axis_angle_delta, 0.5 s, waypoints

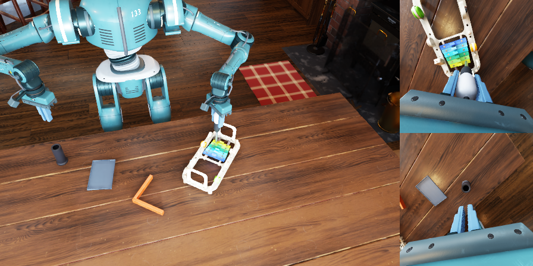R 329 -331 243, 0 0 -100, -56 -83 0, 8. L 425 315 161, 0 1 -100, -95 -31 0, 34. Base. Camera 1309 -23 1074, -66 20 -72, 26 96 2

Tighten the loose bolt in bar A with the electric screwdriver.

right position: 0.0 0.0 0.0; gripper: 0.9
left position: 0.8 1.0 0.3; rotation: -0.84 0.55 -0.01 5.4; gripper: 0.0
base: 0.0 0.0 0.0
